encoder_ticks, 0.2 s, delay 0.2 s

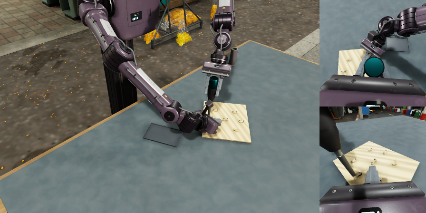R joints 71 16 -122 38 13 51 -102, 650 -13 22, 10 88 -47, 99 -11 1, 0. L joints 99 25 -110 85 -39 9 -87, 601 -25 158, 26 -50 -82, -89 -45 0, 35. Torso joints 687. Base. Camera 1070 -746 772, -57 52 -64, 68 73 -1
2855,2230,658,2486,2191,2626,889,0,3177,2330,791,3016,1604,2153,1057,35,687,0,0,2048

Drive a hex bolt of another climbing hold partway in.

2852,2226,653,2482,2185,2624,889,0,3181,2333,797,3018,1600,2159,1060,0,687,0,0,2048
